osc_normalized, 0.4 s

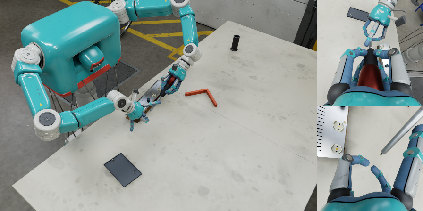R 457 -3 78, 24 56 -79, 92 -40 -1, 9, tips 0 -11 111, 96 0 109, 0 11 111, -92 0 112. L 480 114 181, -12 -77 -63, -59 -45 67, 23, tips 0 19 121, 17 0 122, 0 -17 122, -18 0 121. Base. Camera 1098 -713 1091, -45 56 -70, 78 63 0

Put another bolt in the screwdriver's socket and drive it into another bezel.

[-0.025, -0.093, 0.038, -0.020, 0.004, -0.013, 0.85, 0.000, 0.000, 0.000, 0.000, 0.000, 0.000, 0.000, 0.000, 0.000, 0.000, 0.000, 0.000, -0.059, 0.035, 0.097, 0.135, -0.154, -0.104, 0.88, 0.000, 0.000, 0.000, 0.000, 0.000, 0.000, 0.000, 0.000, 0.000, 0.000, 0.000, 0.000, 0.000, 0.000, 0.000]
